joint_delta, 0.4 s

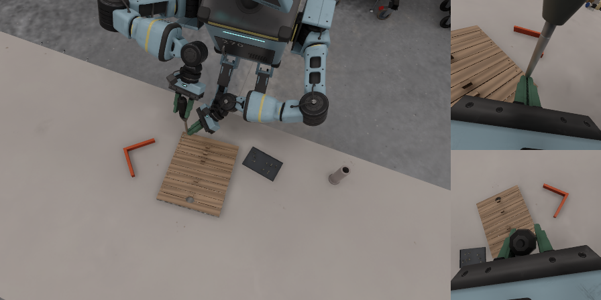R joints 144 33 -98 117 -104 87 -85, 531 -126 1000, 54 -10 -84, -18 -98 0, 35. L joints 115 16 -106 109 22 -43 -105, 512 -113 830, 52 -64 -56, -78 -63 1, 2. Torso joints 348. Base. Camera 1010 138 1811, -42 -8 -90, -28 96 5

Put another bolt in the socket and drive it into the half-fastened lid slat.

R501500501501500501500465 L497500500499496501501514 B500500500
